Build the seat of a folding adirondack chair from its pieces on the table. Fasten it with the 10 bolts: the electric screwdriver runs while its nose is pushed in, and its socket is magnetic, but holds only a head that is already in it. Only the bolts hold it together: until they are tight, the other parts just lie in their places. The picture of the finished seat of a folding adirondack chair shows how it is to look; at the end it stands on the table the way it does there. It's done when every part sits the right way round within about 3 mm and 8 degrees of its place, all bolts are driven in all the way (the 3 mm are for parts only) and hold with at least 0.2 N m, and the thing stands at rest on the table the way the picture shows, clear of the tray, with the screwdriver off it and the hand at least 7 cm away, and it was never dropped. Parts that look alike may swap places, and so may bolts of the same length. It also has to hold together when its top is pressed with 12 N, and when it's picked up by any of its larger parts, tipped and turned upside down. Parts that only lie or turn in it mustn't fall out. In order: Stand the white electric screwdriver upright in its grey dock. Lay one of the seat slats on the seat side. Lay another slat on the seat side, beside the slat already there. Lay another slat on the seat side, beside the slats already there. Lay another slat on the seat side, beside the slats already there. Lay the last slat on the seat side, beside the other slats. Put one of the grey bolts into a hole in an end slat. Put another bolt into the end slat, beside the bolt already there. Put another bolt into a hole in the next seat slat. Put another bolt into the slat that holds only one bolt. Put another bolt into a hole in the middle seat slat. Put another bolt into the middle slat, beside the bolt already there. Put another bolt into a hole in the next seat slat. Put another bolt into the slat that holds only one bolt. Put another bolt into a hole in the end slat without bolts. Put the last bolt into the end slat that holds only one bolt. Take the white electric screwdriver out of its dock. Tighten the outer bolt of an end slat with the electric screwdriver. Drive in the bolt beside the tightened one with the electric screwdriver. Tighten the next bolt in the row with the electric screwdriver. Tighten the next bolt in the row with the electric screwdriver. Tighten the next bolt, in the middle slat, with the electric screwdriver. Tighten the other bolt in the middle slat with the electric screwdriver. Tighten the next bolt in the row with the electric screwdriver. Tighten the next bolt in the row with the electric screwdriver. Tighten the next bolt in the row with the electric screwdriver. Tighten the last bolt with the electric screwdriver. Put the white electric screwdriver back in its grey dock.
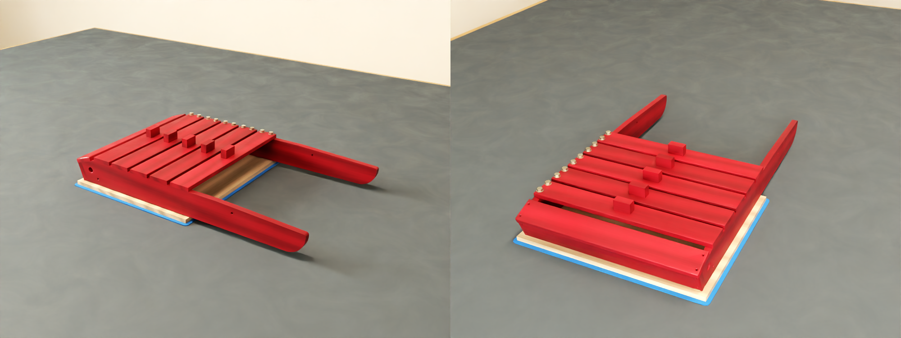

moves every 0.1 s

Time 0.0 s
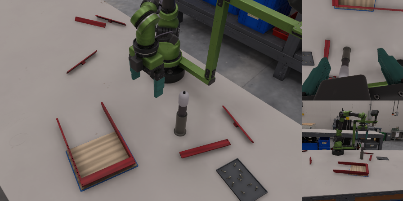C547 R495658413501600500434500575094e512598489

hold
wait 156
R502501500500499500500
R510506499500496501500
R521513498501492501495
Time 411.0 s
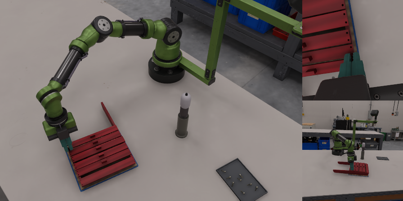C547 R427715395506599488411500455005e454646472

hold
hold
hold
hold
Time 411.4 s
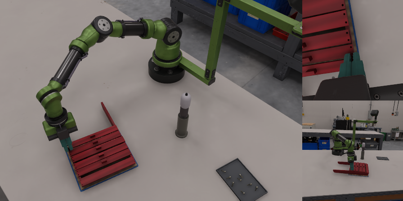C547 R427715395506599488411500455005e454646472

hold
hold
hold
hold
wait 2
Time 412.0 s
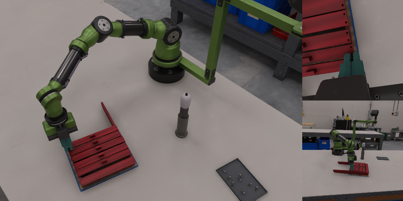C547 R427715395506599488411500455005e454646472

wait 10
R501501499499500500514
R501501499499500500506
hold
hold
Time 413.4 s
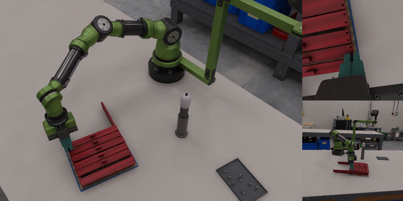C547 R427715395506599488411500455010e454646472

hold
R500497500
R500493501
R503485501501500500500
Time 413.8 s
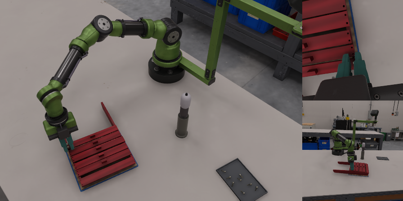C547 R427714395506599487411500455011e454645473

R508479500501502500500
R523482497502508500500
R540490495505514500500
R549498491506517500500
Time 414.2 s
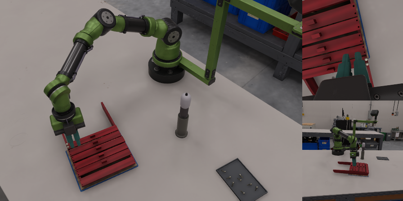C547 R437707394505599491406502465011e458638472

R551502489505519501500
R552503489504519502500e516490487
R551502491504519503500
R551501491503519503500
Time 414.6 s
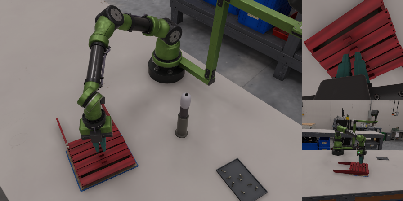C547 R459708389500600497400500493011e465633466

R553500491503519503500
R553501492502519504500
R553501492501519504500
R551502491500519504500e524498483
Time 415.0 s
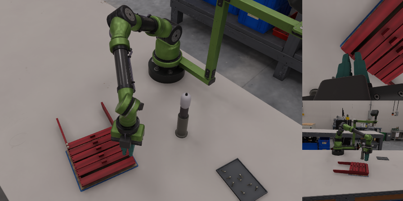C547 R482708386494600501402494521011e476629459

R550502491499519505500
R550502492498519505500
R549502492497519505500
R548503492497518505500
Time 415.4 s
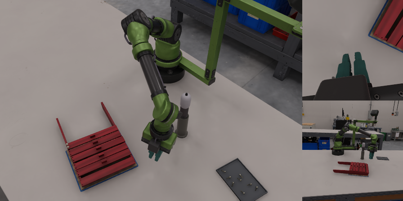C547 R503709382487599502413488547011e489629452

R549504492496518505500e531506483
R550504492495518505500
R549503492494518505500
R550502491493518505500
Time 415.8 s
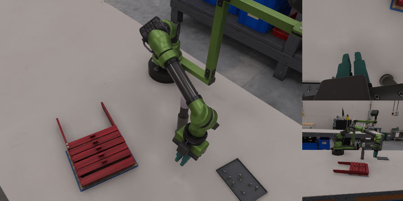C547 R525711378479598500430485570011e503632445

R552501489492518505500
R552502488491518504500
R551504489490518503500e540519491
R549507491490517502500
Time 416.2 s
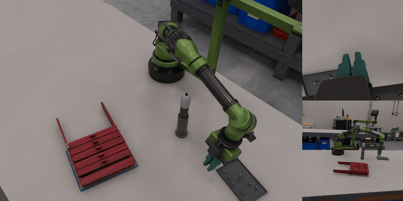C547 R547712374472596494453491588011e522638440

R546509492490515502500
R531513494493510501500
R515518497497504500500e508518495
R504514498
